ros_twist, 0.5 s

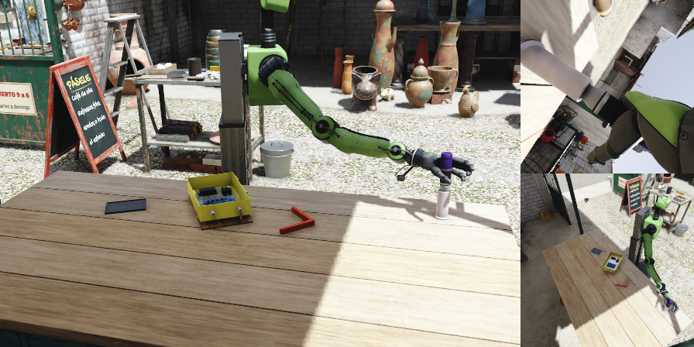R 649 -706 929, 33 -94 -9, 94 33 -5, 50, tips 22 7 127, 22 64 123, 4 80 122, -12 91 123. Base. Camera 37 -2309 1590, -2 93 -37, 100 0 -3

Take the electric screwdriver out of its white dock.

twist: {linear: {x: 0.000, y: 0.000, z: 0.000}, angular: {x: 0.00, y: 0.00, z: 0.00}}
gripper: {position: 0.000}
thumb: {thumb_x: 0.009, thumb_y: 0.065, thumb_z: -0.044}
index: {index_x: 0.000, index_y: 0.001, index_z: -0.074}
middle: {middle_x: 0.001, middle_y: -0.024, middle_z: -0.078}
ring: {ring_x: 0.006, ring_y: -0.057, ring_z: -0.109}
cmd_vel: {linear: {x: 0.000, y: 0.000}, angular: {z: -0.002}}
